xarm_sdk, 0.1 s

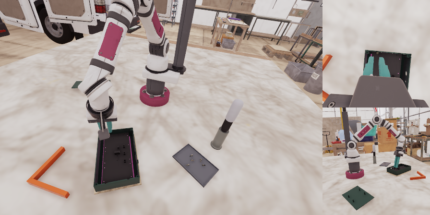R 372 -84 842, -28 -18 -94, -46 89 -3, 12. Camera 697 155 1258, -78 -12 -62, -23 97 10
arm.set_servo_cartesian([371.5, -83.6, 841.8, -178.1, -19.4, -153.1])
arm.set_gripper_position(129)

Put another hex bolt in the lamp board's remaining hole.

arm.set_servo_cartesian([371.6, -79.2, 842.8, -179.2, -19.4, -151.7])
arm.set_gripper_position(182)
